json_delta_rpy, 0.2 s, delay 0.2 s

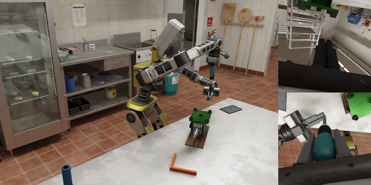R 429 29 339, 0 0 -100, -1 -100 0, 35. L 427 38 170, 17 -98 -9, 99 17 0, 2. Base. Camera 799 -1554 798, -47 81 -35, 86 51 -1

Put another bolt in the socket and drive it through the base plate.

{"right": {"position": {"x": 0.1, "y": 0.1, "z": -2.6}, "grip": 0.23}, "left": {"grip": 0.03}}
